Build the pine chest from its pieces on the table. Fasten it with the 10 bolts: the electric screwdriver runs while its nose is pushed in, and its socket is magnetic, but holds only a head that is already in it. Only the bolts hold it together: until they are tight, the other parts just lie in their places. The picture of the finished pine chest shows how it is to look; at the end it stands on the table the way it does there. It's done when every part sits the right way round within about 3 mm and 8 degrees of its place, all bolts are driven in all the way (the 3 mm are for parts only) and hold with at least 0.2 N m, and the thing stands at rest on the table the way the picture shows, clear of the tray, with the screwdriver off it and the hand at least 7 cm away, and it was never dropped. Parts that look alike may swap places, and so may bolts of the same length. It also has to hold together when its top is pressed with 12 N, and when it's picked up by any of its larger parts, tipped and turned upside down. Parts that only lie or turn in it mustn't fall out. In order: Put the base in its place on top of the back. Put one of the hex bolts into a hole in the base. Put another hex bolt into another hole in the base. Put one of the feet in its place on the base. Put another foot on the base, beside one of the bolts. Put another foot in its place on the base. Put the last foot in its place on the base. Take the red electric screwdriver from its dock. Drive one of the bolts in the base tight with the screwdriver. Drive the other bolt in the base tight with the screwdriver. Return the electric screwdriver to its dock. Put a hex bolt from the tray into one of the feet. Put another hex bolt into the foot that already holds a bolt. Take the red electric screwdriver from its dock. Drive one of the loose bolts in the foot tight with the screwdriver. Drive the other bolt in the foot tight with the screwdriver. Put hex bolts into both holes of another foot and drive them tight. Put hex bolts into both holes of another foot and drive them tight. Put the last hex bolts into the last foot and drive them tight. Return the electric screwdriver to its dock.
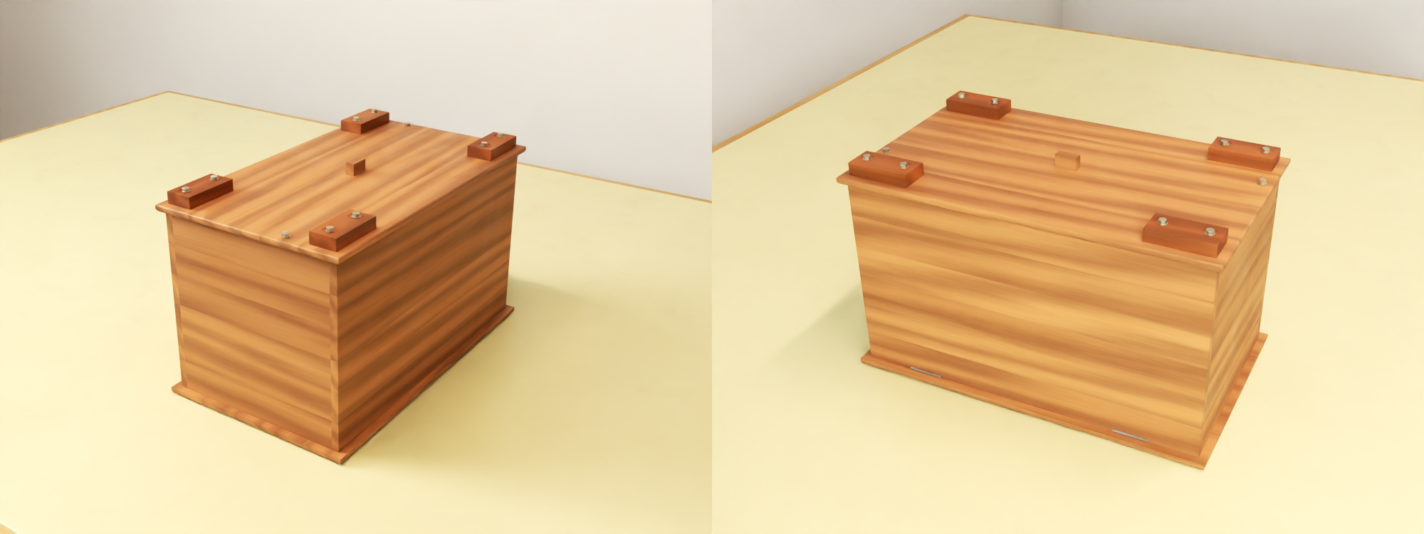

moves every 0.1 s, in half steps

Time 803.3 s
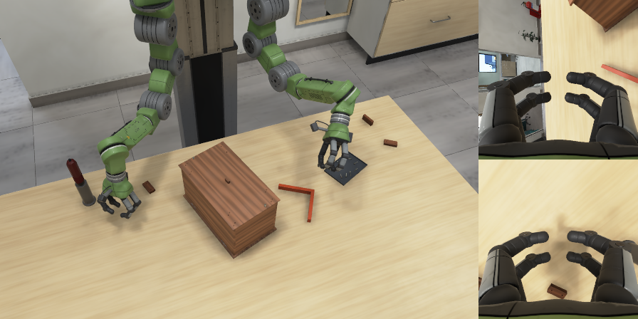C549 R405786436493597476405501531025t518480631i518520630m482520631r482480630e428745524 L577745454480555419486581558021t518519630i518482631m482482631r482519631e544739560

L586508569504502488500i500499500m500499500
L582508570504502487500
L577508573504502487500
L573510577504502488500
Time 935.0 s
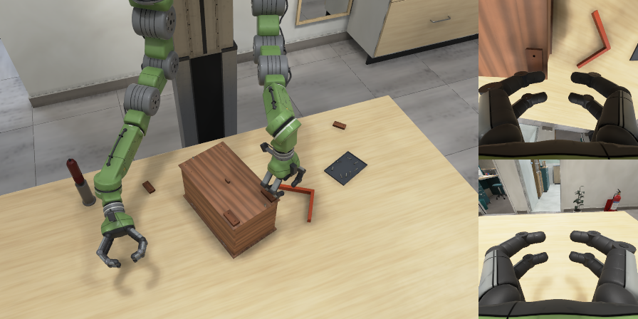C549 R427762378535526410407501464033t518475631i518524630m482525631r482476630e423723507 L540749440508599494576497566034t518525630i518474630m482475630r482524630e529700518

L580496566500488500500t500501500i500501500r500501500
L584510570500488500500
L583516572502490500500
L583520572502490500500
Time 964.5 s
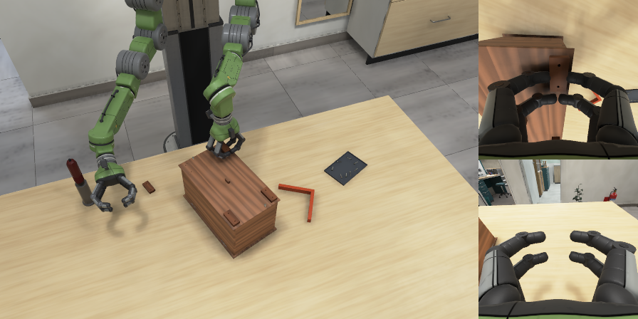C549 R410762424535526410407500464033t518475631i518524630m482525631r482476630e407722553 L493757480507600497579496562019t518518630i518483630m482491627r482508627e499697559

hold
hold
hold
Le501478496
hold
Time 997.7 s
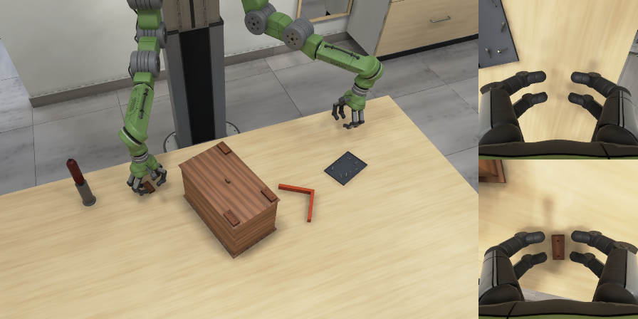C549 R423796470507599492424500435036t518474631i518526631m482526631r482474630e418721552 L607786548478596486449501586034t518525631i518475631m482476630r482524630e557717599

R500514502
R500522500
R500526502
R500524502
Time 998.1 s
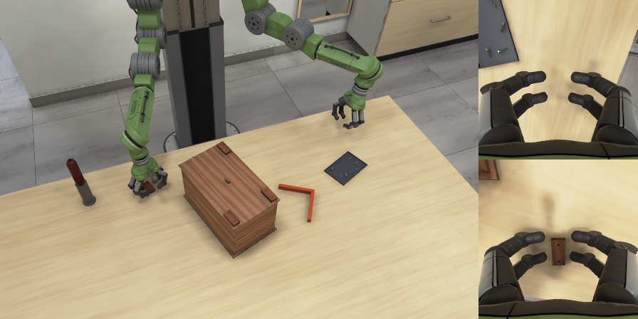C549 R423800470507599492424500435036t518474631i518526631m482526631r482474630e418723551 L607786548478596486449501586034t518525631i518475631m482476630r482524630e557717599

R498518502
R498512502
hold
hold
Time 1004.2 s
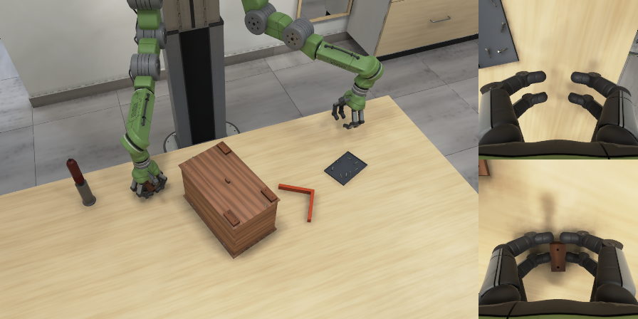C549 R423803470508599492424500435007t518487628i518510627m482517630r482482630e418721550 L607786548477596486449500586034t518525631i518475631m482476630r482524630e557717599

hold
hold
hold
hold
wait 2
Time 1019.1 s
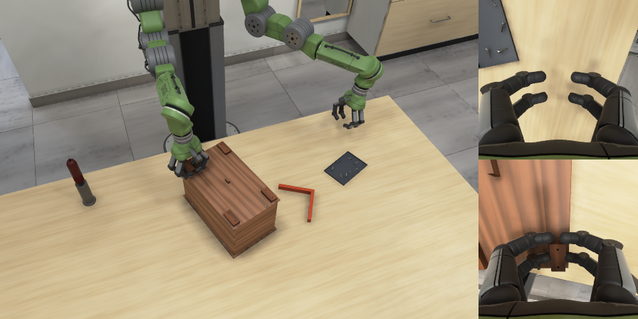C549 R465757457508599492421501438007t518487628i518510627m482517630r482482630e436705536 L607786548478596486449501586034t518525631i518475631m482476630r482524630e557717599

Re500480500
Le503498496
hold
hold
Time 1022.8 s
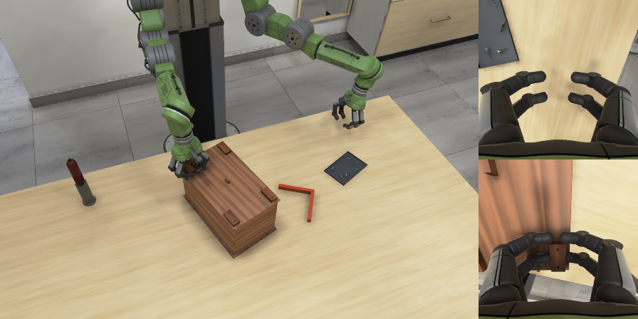C549 R465758457508599492421501438007t518487628i518510627m482517630r482482630e436704536 L607786548478596486449501586034t518525631i518475631m482476630r482524630e557717599

Le503498496
hold
R497504504
Rm500492497
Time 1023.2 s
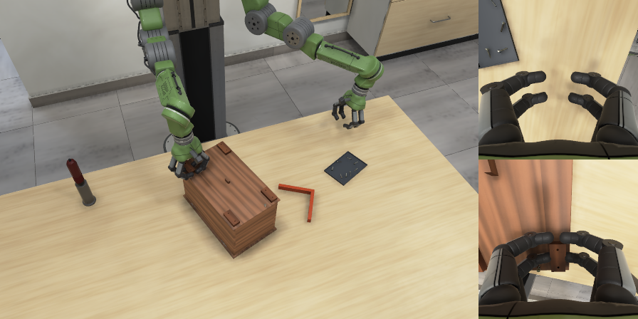C549 R465758457508599492421501438007t518487628i518510627m482517630r482482630e436701536 L607786548478596486449501586034t518525631i518475631m482476630r482524630e557717599

hold
hold
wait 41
Rt500499500i500501501m500494497r500507497
Rt500495501i500506502m500499499r500502499
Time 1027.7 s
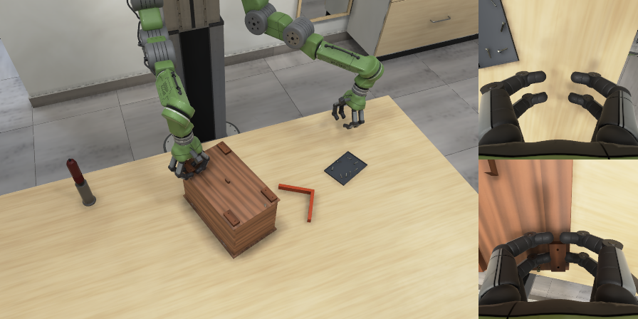C549 R465758457508599492421501438008t518486628i518510627m482516630r482482630e436701536 L607786548478596486449501586034t518525631i518475631m482476630r482524630e557717599

Rt500491502i500512503m500505500r500496500
Rt500490502i500513503m500508501r500493501
Rm500509501r500492501
Rm500508501r500493501
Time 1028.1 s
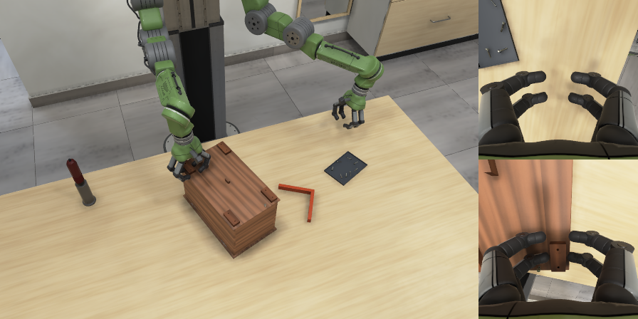C549 R465758457508599492421501438030t518476630i518523630m482522630r482478630e436701536 L607786548478596486449501586034t518525631i518475631m482476630r482524630e557717599

Rm500506501r500495501
Rm500502501
Rm500499500
Rm500498500
Rm500498500r500498502
hold
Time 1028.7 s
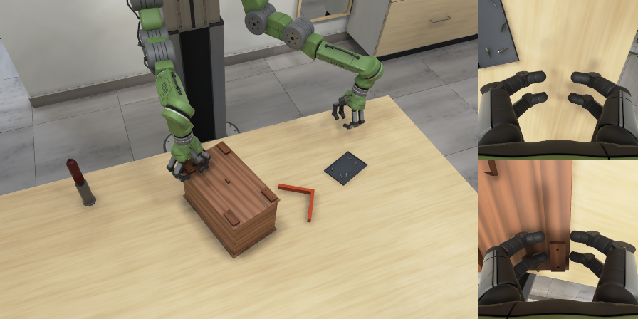C549 R465758457508599492421501438033t518475631i518524631m482525631r482475630e436701536 L607786548478596486449501586034t518525631i518475631m482476630r482524630e557717599

hold
hold
hold
Rr500498502
hold
hold
hold
Rr500498502
hold
hold
hold
hold
hold
Rr500499502
hold
hold
Rr500498501
hold
hold
hold
hold
hold
hold
hold
hold
hold
hold
hold
hold
hold
hold
Rr500499501
hold
hold
hold
hold
hold
hold
hold
hold
hold
hold
hold
hold
hold
hold
hold
hold
hold
hold
hold
hold
hold
hold
hold
hold
hold
hold
hold
Rr500499502
hold
hold
hold
hold
Rr500498501
hold
hold
hold
hold
hold
hold
hold
hold
hold
hold
hold
hold
hold
hold
hold
hold
hold
hold
hold
hold
hold
hold
hold
Rr500499501
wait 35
Rr500498501
hold
hold
hold
hold
hold
hold
Rr500499502
hold
hold
hold
hold
hold
hold
hold
hold
Rr500498501
hold
hold
hold
hold
hold
hold
R498498502
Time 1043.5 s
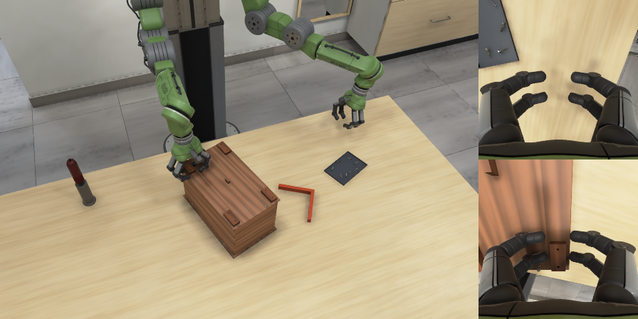C549 R465758457508599492421501438033t518475631i518524631m482525631r482475631e436701536 L607786548478596486449501586034t518525631i518475631m482476630r482524630e557717599

R496492501
R489478504499500494500e491510503
R479464507496498485500r500501500
R458460511496496475500r500501499e457528517
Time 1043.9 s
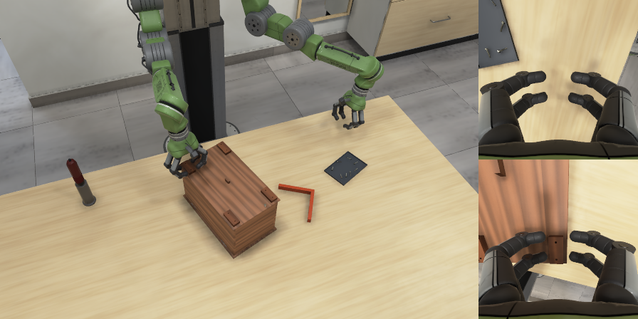C549 R462753458514599491422506437033t518475631i518524631m482525631r482474632e434703538 L607786547478596486449501586034t518525631i518475631m482476630r482524630e557718599

R434456518492496464500 Le505490495
R413468524489496456500r500501499e424540546
R402476529483496453500
R395494534479500456500
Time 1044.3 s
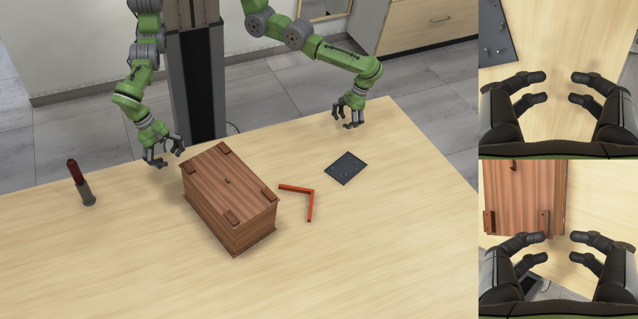C549 R446747463543588481428522434033t518475631i518524631m482525631r482475630e419711548 L607785548478596486449501586034t518525631i518475631m482476630r482524630e557717599

R396492532476504460500
R396502532473506465500e447560562
R396510530473508469500 Le503494496
R396516528472510473500e466556557
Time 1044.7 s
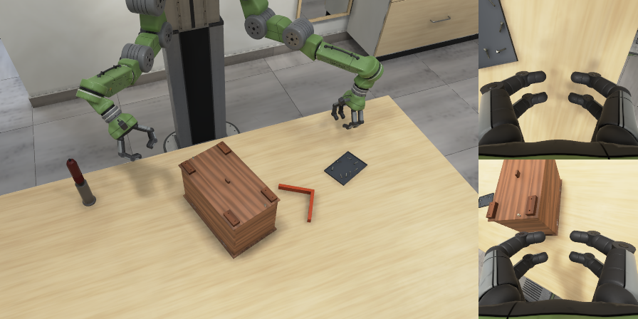C549 R427747468560572465430526433033t518475631i518524631m482525631r482475630e409722563 L607786548477596486449500586034t518525631i518475631m482476630r482524630e557718599

R396512528469514477500
R396522530467516478500
R396520530466520482500
R396526528466524484500
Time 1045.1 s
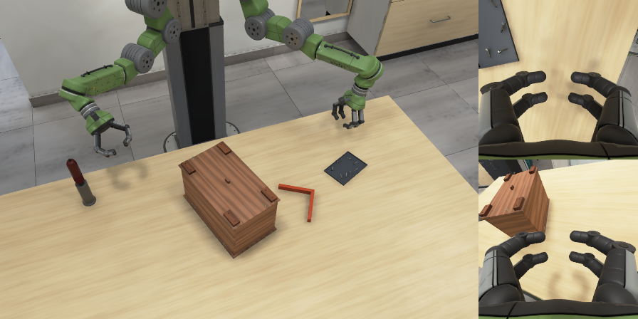C549 R403750474563549440425520437033t518475631i518524631m482525631r482475630e405731575 L607785548478596486449501586034t518525631i518475631m482476630r482524630e557717599

R401526524464526486500
R401528522461530490500
R401530520461536494500
R406534515460544496500
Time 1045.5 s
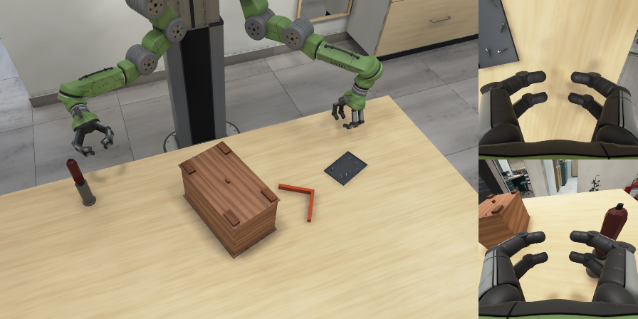C549 R382755478549526417413510452033t518475631i518524631m482525631r482475630e406739584 L607785548478596486449501586034t518525631i518475631m482476630r482524630e557717599

R417536511458550497500e532534542
R432538505462550500500
R446540497469546501500
R461536492480536501500
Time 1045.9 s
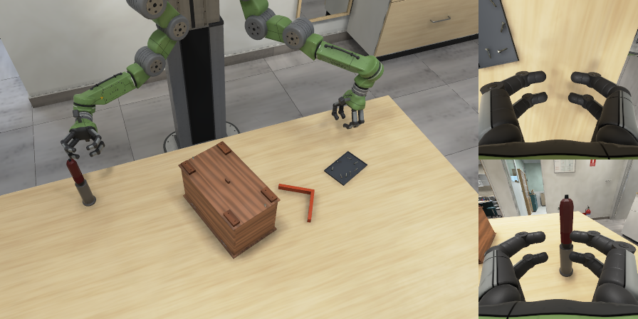C549 R369762478522505402402502478033t518475631i518524631m482525631r482475630e411746591 L607785548478596486449501586034t518525631i518475631m482476630r482524630e557717599

R477526490488524500500
R489516492494512501500
hold
hold
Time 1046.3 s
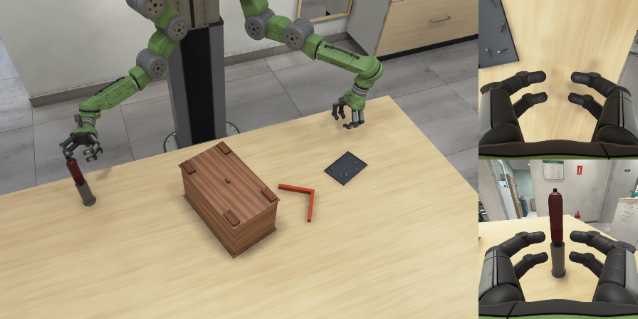C549 R365766476511499401401500489033t518475631i518524631m482525631r482475630e412749591 L607785548478596486449501586034t518525631i518475631m482476630r482524630e557717599

hold
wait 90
Rt500497504i500504504m500504504r500496504
Rt500484513i500517513m500517513r500483513
Rt500466516i500535516m500535516r500465516
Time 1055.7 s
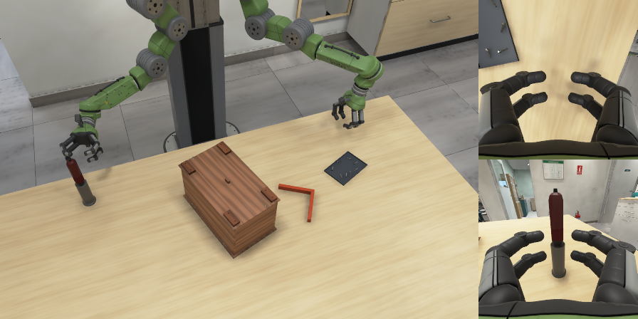C549 R365765476511499401401500489045t518469637i518531637m482531637r482469636e412749591 L607786548478596486449501586034t518525631i518475631m482476630r482524630e557717599

Rt500459510i500538511m500537511r500463511
Rt500471503i500530503m500530503r500470503
Rt500485499i500516499m500516499r500484499
Rr500493499
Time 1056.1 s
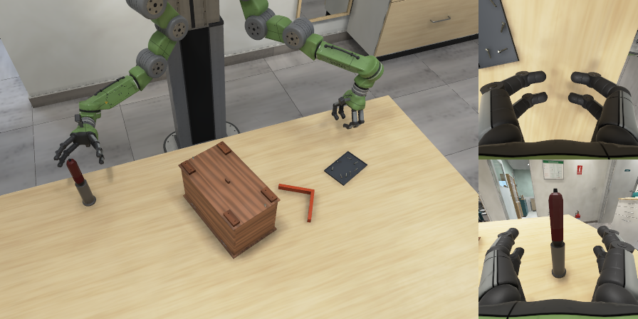C549 R365765476511499401401500489126t518428647i518572647m482572647r482428647e412749591 L607786548478596486449501586034t518525631i518475631m482476630r482524630e557717599

hold
hold
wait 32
Rt500501500i500499500m500499500r500501500
R498500500t500505501i500494502m500493502r500507502
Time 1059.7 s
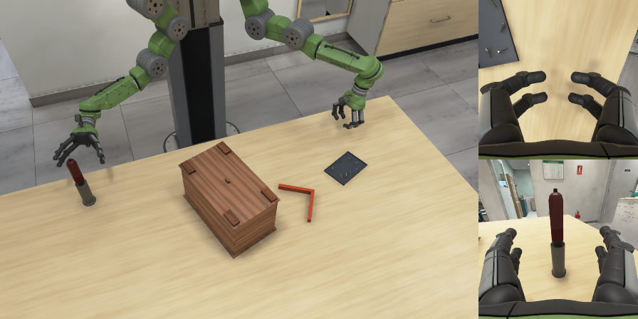C549 R365765476511499401401500489126t518427647i518573647m482573647r482427647e412749591 L607786548478596486449501586034t518525631i518475631m482476630r482524630e557717599

R499500496t500510503i500486504m500486504r500515504
R500498490t500519504i500472505m500472505r500528505
R502498486t500520503i500470503m500470503r500530503
R503500484t500523501i500465499m500466499r500534499
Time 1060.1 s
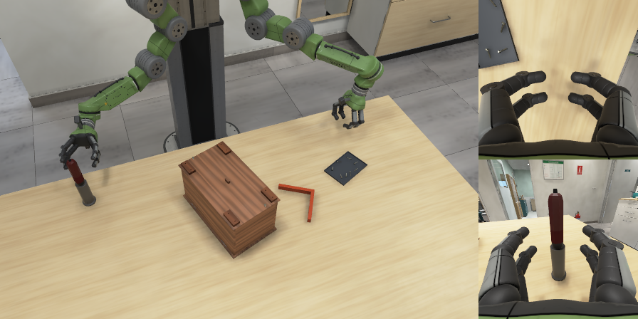C549 R365765474511499401401500489086t518446651i518547652m482547652r482453652e412749590 L607785548478596486449501586034t518525631i518475631m482476630r482524630e557717599

R503500482t500516499i500476497m500477497r500523497
R503500480t500518495i500475490m500475490r500525490
R503500480t500498496i500515497m500514497r500486497
R503498480t500490497i500525499m500524499r500476499
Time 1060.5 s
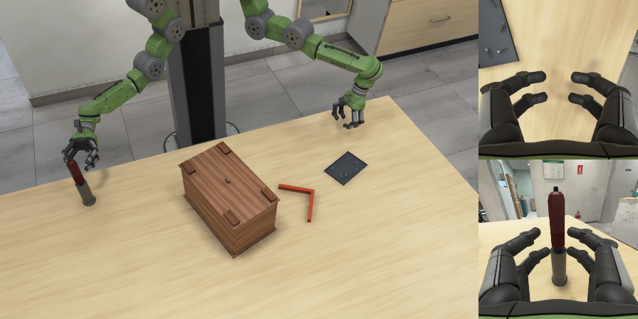C549 R366765469511499401401500489051t518462647i518529647m482529647r482471646e410749588 L607785548478596486449501586034t518525631i518475631m482476630r482524630e557717599

R501498480t500505499i500508501m500507501r500493501
R503500480t500506500i500500499m500500499r500500499
R503500482t500501500i500498500m500499500r500502500
R503498482t500498500i500502500m500503500
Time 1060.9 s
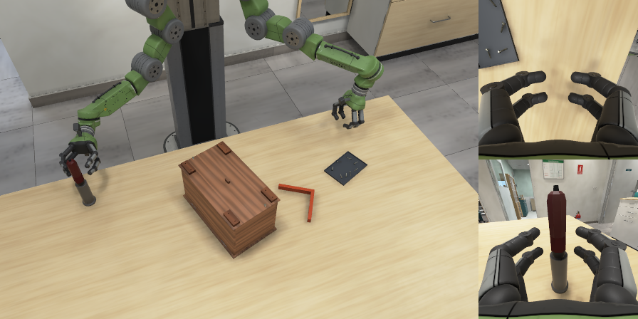C549 R367766465511499401401500489055t518464647i518535647m482535647r482465646e409749586 L607785548478596486449501586034t518525631i518475631m482476630r482524630e557717599

R501498484t500501500i500499500m500499500r500501500
R501498484m500498500r500501500
R500500486i500497500m500497500r500503500
R500498486t500503499i500496499m500496499r500504499
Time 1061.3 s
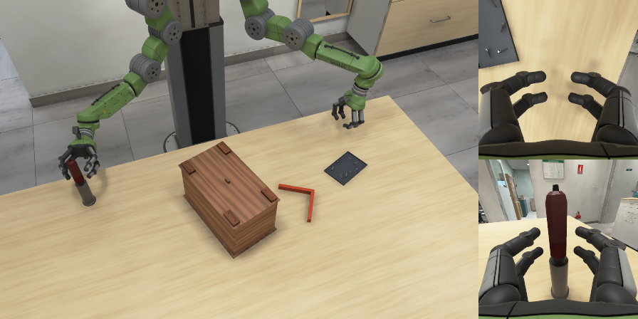C549 R367765461511499401401500489053t518465647i518534647m482534647r482466647e407749583 L607785548478596486449501586034t518525631i518475631m482476630r482524630e557717599

R502500488t500508498i500489498m500489498r500512498
R501498492t500514497i500481496m500481496r500519496
Rt500515497i500480495m500480495r500520495
R498498500t500495502i500508502m500508502r500492502
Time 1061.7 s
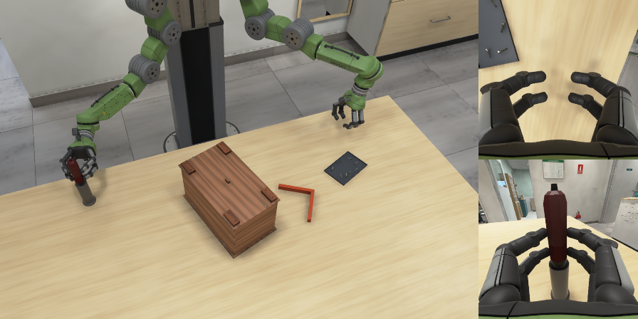C549 R368765460511499401401500489026t518478644i518519644m482520644r482479644e407749582 L607785548478596486449501586034t518525631i518475631m482476630r482524630e557717599

Rt500490503i500515503m500514503r500487503
Rt500489502i500515503m500515503r500486503
R500500502t500497501i500505501m500505501r500494501
Rt500500499r500500499e503542505
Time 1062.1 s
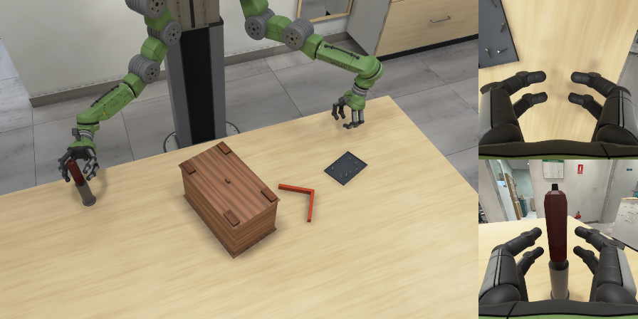C549 R368765459511499401401500489050t518467647i518534647m482534647r482466647e407749582 L607785548478596486449501586034t518525631i518475631m482476630r482524630e557717599

Rm500498499r500502499 Le502500498
Ri500499500
hold
hold
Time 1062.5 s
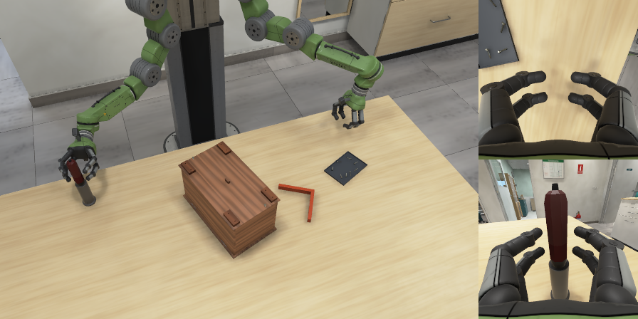C549 R368765459511499401401500489049t518468646i518533647m482532646r482468646e407754583 L607785548478596486449501586034t518525631i518475631m482476630r482524630e557717599

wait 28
Ri500498499m500499500
R501498506t500504500i500491498m500492499r500508499
Rt500511498i500482495m500483496r500517496
Rt500518495i500474492m500475492r500526492
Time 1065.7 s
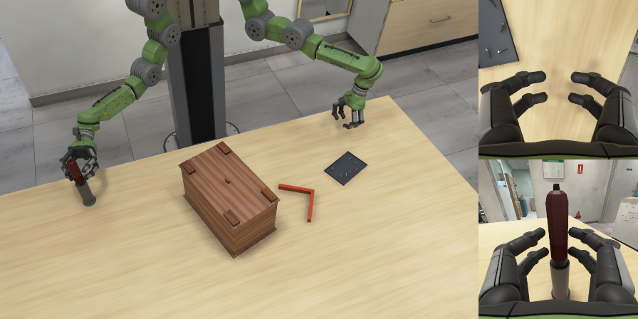C549 R368765460511499401401500489028t518476645i518520644m482521644r482479644e408754583 L607785548478596486449501586034t518525631i518475631m482476630r482524630e557717599

Rt500517495i500477492m500477492r500523492
R500500502t500521492i500472487m500470487r500530487
Rt500521492i500471487m500470486r500530486
Rm500470486
Ri500471486
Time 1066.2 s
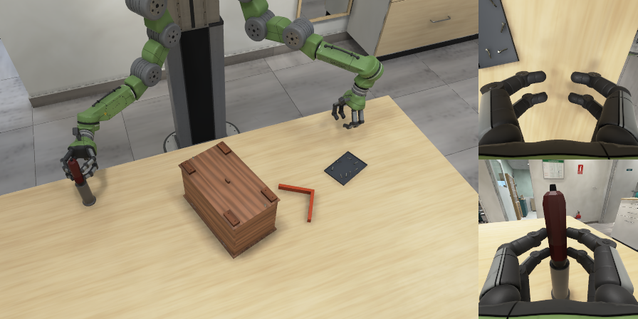C549 R368765460511499401401500489023t518479644i518518644m482520644r482481644e408754583 L607785548478596486449501586034t518525631i518475631m482476630r482524630e557717599

hold
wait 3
Re500516500
hold
hold
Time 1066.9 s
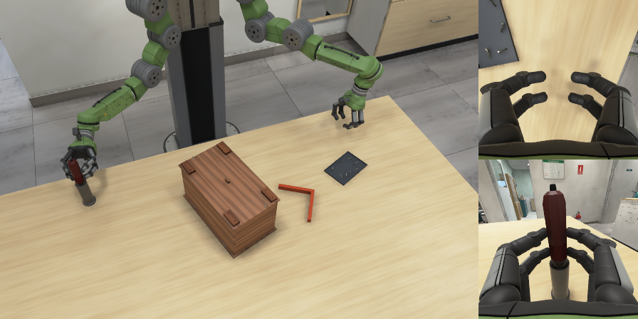C549 R368765460511499401401500489023t519479644i518518644m482520644r482481644e408756583 L607786548478596486449501586034t518525631i518475631m482476630r482524630e557719599

hold
hold
hold
hold
hold
hold
hold
hold
hold
hold
hold
hold
hold
hold
hold
hold
hold
hold
hold
hold
hold
hold
hold
hold
hold
hold
hold
hold
hold
hold
hold
hold
hold
hold
hold
hold
hold
hold
hold
hold
hold
hold
hold
hold
hold
hold
hold
hold
hold
hold
hold
hold
hold
hold
hold
hold
hold
hold
hold
hold
hold
hold
hold
hold
hold
hold
hold
hold
hold
hold
hold
hold
hold
hold
hold
hold
hold
hold
hold
hold
hold
hold
hold
hold
hold
hold
hold
hold
hold
hold
hold
hold
hold
hold
hold
hold
Rm500469485
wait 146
R500496502
R499490504
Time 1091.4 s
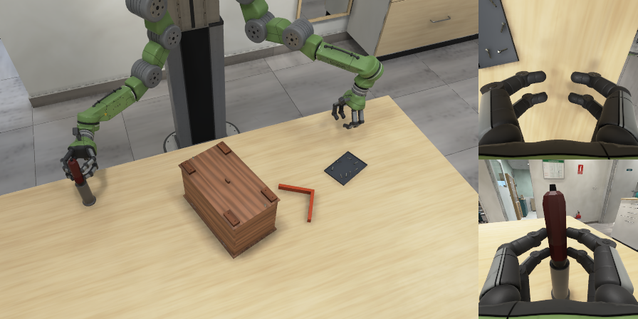C549 R368765460511499401401500489023t518479644i518518644m482520644r482481644e408756584 L607785548478596486449501586034t518525631i518475631m482476630r482524630e557718599

R499476504
R500458502
R498444502
R498438502
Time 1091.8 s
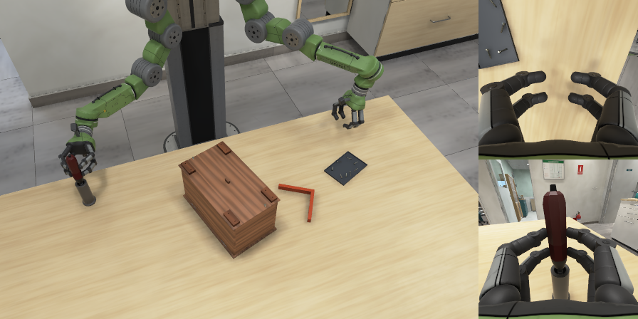C549 R368759460511500401401500489023t518479644i518518644m482519644r482481644e408754584 L607785548478596486449501586034t518525631i518475631m482476630r482524630e557718599

R498436502
R498436502
R500432500
R500434502
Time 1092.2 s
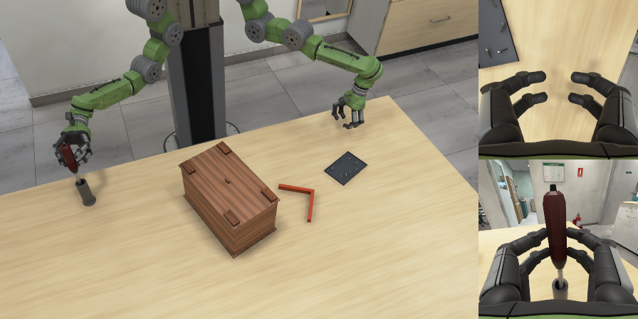C549 R368746460511500401401500489023t518479644i518518644m482519644r482481644e408751584 L607785548478596486449501586034t518525631i518475631m482476630r482524630e557718599

R508436501498498500500
R520440499498494500500
R539446494500490500500
R560452490500486498500
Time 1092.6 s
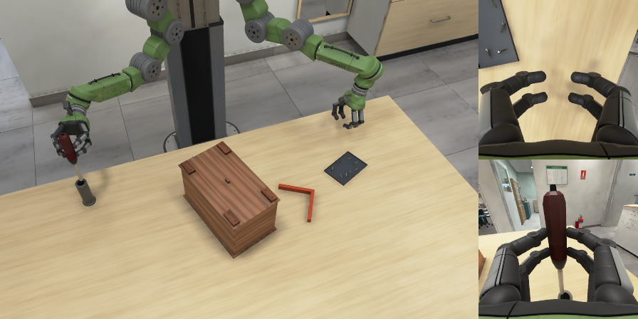C549 R372734459515499401401500485023t518479644i518518644m482519644r482481644e408747583 L607785548478596486449501586034t518525631i518475631m482476630r482524630e557718599

R581462485500482498500
R594468481500480498500
R601472480498482500500
R601476478498484500500
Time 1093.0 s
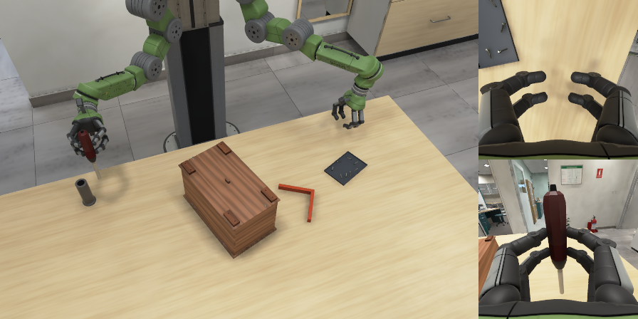C549 R392727455527499404404502473023t518479644i518518644m482519644r482481644e410745582 L607785548478596486449501586034t518525631i518475631m482476630r482524630e557718599

R599480480500484498500
R601478480500486498500
R603480480500486500500e512484488
R603482480500486500500
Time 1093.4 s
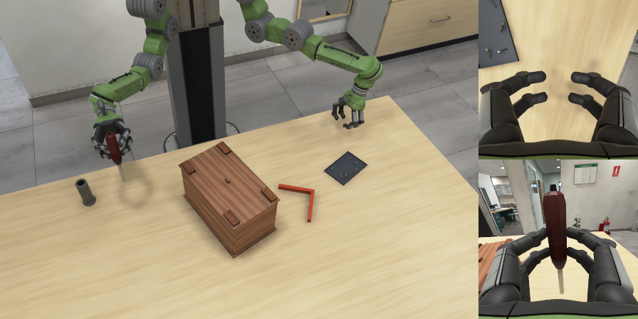C549 R413723450537499407407502463023t518479644i518518644m482519644r482481644e412743580 L607786548478596486449500586034t518525631i518475631m482476630r482524630e557718599

R600482482500486498500
R602484482500488498500
R605482481500488498500
R607482479500488500500
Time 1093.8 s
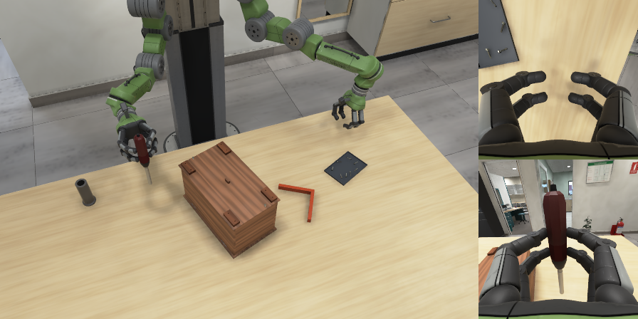C549 R436720445545499411411503455023t518479644i518518644m482519644r482481644e415741576 L607786548478596486449501586034t518525631i518475631m482476630r482524630e557718599

R605484479500488500500
R603484478500488500500
R601484478500488498500
R601484480500488498500
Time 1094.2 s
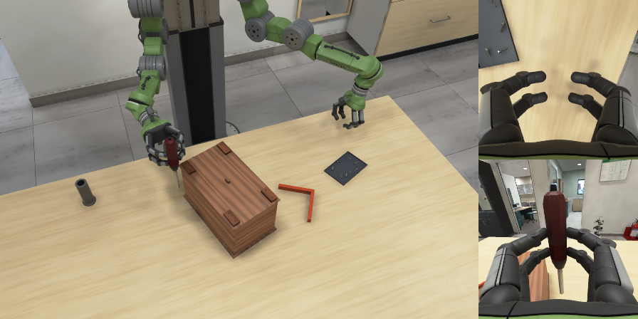C549 R455717441551500414414503449023t518479644i518518644m482519644r482481644e419738568 L607786548478596486449501586034t518525631i518475631m482476630r482524630e557718599

R603484480500488500500
R603482480500488500500
R601482480500486498500
R599484480500486498500
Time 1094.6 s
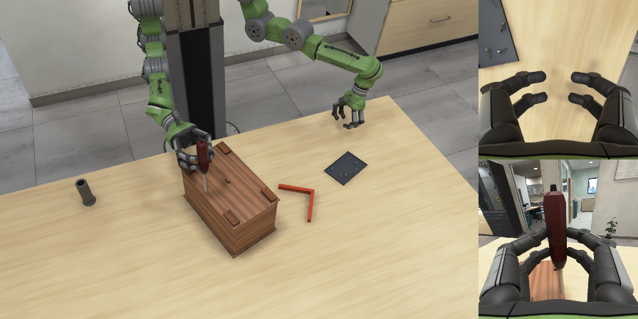C549 R480714435560499420420504440023t518479644i518518644m482519644r482481644e426734559 L607786548478596486449501586034t518525631i518475631m482476630r482524630e557718599

R597486479500486500500
R597486479502486500500
R597488479502484500500
R599490480500482498500
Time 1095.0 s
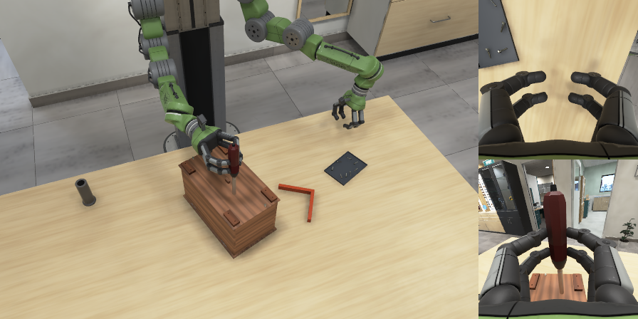C549 R502712430568500427427505432023t518479644i518518644m482519644r482481644e434728548 L607786548478596486449501586034t518525631i518475631m482476630r482524630e557718599

R592494481500482498500
R580498483500482500500
R561500488502486500500
R538500492500490500500
